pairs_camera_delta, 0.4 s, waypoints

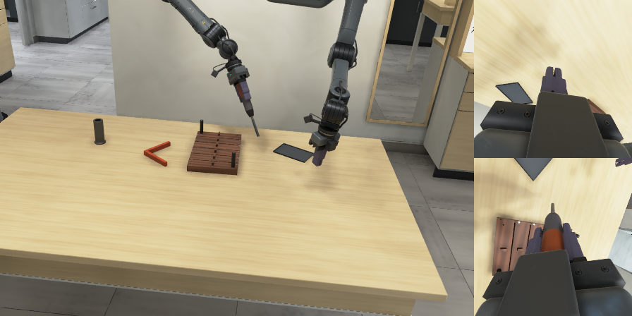R 33 -244 1841, 33 94 3, 36 -10 -93, 34. L 288 11 1624, -16 79 60, -84 21 -50, 2. Base. Camera 893, 6 -88 -48

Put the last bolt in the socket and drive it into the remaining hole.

R: position x=+92 y=+73 z=-113 rotation rx=-13.1 ry=+2.6 rz=-16.1 grip=-34 | L: position x=+0 y=+0 z=+0 rotation rx=+0.0 ry=+0.1 rz=+0.0 grip=-2 | base forward=+0 left=+0 turn_left=+0.0
